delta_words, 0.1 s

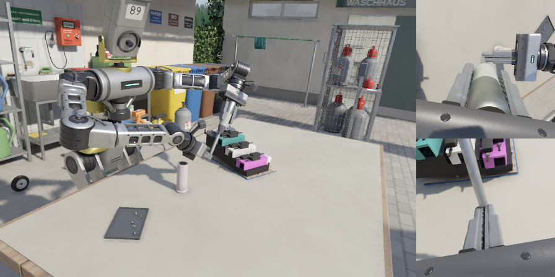R 27 412 1005, 58 57 58, 70 1 -72, 2. L 88 274 1056, -23 86 -45, -79 -44 -44, 34. Base. Camera 526, 2 32 95, 100 -7 0

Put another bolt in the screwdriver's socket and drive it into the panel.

R right 1 up 6 away 2 tipaway 1 tipright 1 close 2 L left 3 down 3 near 1 tipaway 0 close 10 B500500500
